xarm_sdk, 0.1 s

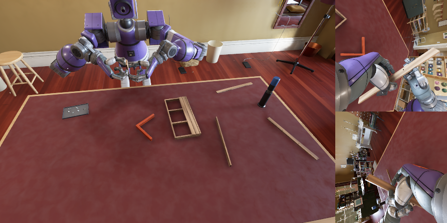R 570 7 367, 4 100 4, 71 1 -70, 7, tips 17 31 107, 18 62 107, 7 45 63, -10 43 56. L 521 8 318, -4 -100 1, -72 3 69, 28, tips 15 -26 125, 24 -68 126, 6 -68 126, -10 -40 66. Base. Camera 1247 61 789, -67 13 -73, 17 99 2
right.set_servo_cartesian([570.1, 7.4, 367.1, -86.4, -45.1, -4.6])
right.set_gripper_position(64)
right.move_thumb(16.8, 31.0, 107.0)
right.move_index(18.2, 61.8, 107.0)
right.move_middle(6.6, 44.7, 62.6)
right.move_ring(-10.0, 42.7, 55.8)
left.set_servo_cartesian([521.5, 8.2, 317.7, 89.1, -46.3, -1.5])
left.set_gripper_position(246)
left.move_thumb(15.0, -25.6, 124.6)
left.move_index(24.0, -68.5, 125.8)
left.move_middle(6.1, -68.2, 125.6)
left.move_ring(-9.9, -39.9, 65.6)
base.move(0.0, 0.0, 0.0)

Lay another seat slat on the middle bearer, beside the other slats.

right.set_servo_cartesian([570.1, 7.4, 367.1, -86.2, -45.2, -4.8])
right.set_gripper_position(0)
right.move_thumb(18.2, 42.1, 101.4)
right.move_index(19.8, 51.8, 102.0)
right.move_middle(6.6, 44.8, 62.5)
right.move_ring(-9.9, 42.7, 55.7)
left.set_servo_cartesian([521.5, 8.3, 317.7, 89.1, -46.5, -1.4])
left.set_gripper_position(244)
left.move_thumb(15.1, -25.5, 124.6)
left.move_index(23.9, -68.5, 125.8)
left.move_middle(6.0, -68.2, 125.5)
left.move_ring(-9.9, -40.5, 65.4)
base.move(0.0, 0.2, 0.0)
